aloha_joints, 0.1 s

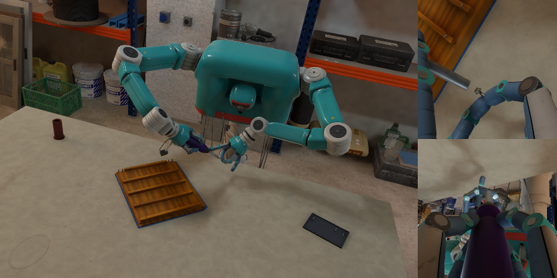R joints 89 55 -97 90 -25 69 24, 401 -127 194, -50 60 -62, -85 -23 47, 29, tips 0 -21 123, 21 0 122, 0 22 122, -21 0 122. L joints 69 35 -89 128 -150 55 -34, 320 -30 88, 27 -60 -75, -91 -41 0, 0, tips 0 5 111, 83 0 119, 0 -5 111, -75 0 122. Torso joints 425. Base. Camera 1486 69 915, -84 -12 -53, -21 97 12
[1.200, 0.607, -1.546, 2.235, -2.614, 0.963, -0.596, 0.00, 0.000, 0.005, 0.111, 0.083, 0.000, 0.119, 0.000, -0.005, 0.111, -0.075, 0.000, 0.122, 1.551, 0.962, -1.698, 1.569, -0.444, 1.199, 0.426, 0.23, 0.000, -0.021, 0.123, 0.021, 0.000, 0.122, 0.000, 0.022, 0.122, -0.021, 0.000, 0.122, 0.425, 0.000, 0.000, 0.000]

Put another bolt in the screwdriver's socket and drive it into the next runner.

[1.201, 0.609, -1.545, 2.238, -2.614, 0.964, -0.595, 0.00, 0.000, 0.002, 0.108, 0.084, 0.000, 0.118, 0.000, 0.001, 0.106, -0.076, 0.000, 0.122, 1.549, 0.960, -1.698, 1.572, -0.444, 1.196, 0.427, 0.11, 0.001, 0.002, 0.110, -0.014, 0.000, 0.098, 0.006, -0.010, 0.101, 0.009, 0.001, 0.103, 0.425, 0.000, 0.000, 0.000]
